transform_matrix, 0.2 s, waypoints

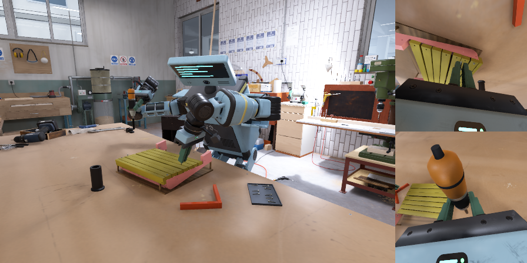R 518 -244 1022, 80 18 -57, 22 -98 1, 35. L 656 213 882, -2 -39 -92, 100 2 -3, 6. Base. Camera 1240 719 1153, -78 -59 -22, -60 80 0
right matrix: 0.558 0.220 0.800 0.518 0.131 -0.976 0.176 -0.244 0.819 0.007 -0.573 1.022; gripper: 0.035
left matrix: -0.033 0.999 -0.017 0.656 0.918 0.024 -0.395 0.213 -0.394 -0.029 -0.919 0.882; gripper: 0.006
base: 0.000 0.000 0.000

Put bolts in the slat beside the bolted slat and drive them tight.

right matrix: 0.557 0.220 0.801 0.518 0.131 -0.976 0.177 -0.244 0.820 0.007 -0.572 1.023; gripper: 0.000
left matrix: 0.006 1.000 0.002 0.667 0.871 -0.004 -0.492 0.196 -0.492 0.004 -0.871 0.873; gripper: 0.000
